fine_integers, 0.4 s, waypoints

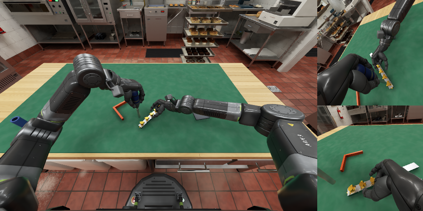R 486 35 75, -25 68 -70, 96 27 -7, 26, tips 15 20 125, 14 78 126, 6 43 74, -10 40 66, -21 39 59. L 429 101 233, -1 -3 -100, -71 71 -1, 22, tips 25 -27 124, 23 -64 125, 5 -63 124, -10 -43 56, -22 -42 50. Base. Head 0 46. Camera 106 0 588, 65 0 -76, 0 -100 0
48568,3546,7521,-14792,-18999,-5425,2593,1534,1978,12452,1406,7815,12620,628,4327,7437,-974,4010,6592,-2131,3916,5938,42920,10105,23344,11923,-28835,292,2209,2460,-2666,12407,2270,-6429,12507,488,-6321,12435,-975,-4321,5569,-2231,-4209,5046,0,0,0,0,7968

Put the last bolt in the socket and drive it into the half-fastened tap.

48595,3572,7557,-14762,-19018,-5403,2346,1549,1919,12443,1523,7368,12608,624,4373,7372,-976,4001,6591,-2135,3927,5904,42919,10096,25321,11922,-28822,276,715,1975,-5867,11106,2129,-4890,12014,493,-4794,11751,-980,-4328,5565,-2206,-4211,5040,-17,1,0,4,7974
